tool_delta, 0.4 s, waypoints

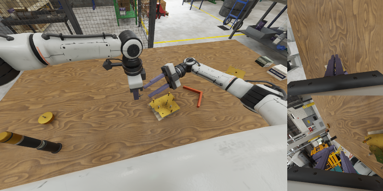R 24 390 312, -84 25 -48, 47 78 -41, 44. L -37 402 286, 1 100 0, -21 0 98, 3. Base. Head -12 54. Camera 555, 0 81 59, 100 0 0

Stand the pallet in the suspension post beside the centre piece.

R498498523496502500473 L500500500500500500497 B500500500
